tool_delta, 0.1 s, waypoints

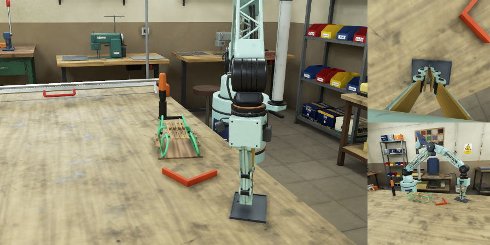R 181 506 944, 4 100 -1, 30 -1 95, 6. Base. Camera 547, 0 30 95, 100 -1 0

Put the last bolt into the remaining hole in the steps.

R525520475499489499494 B500499500
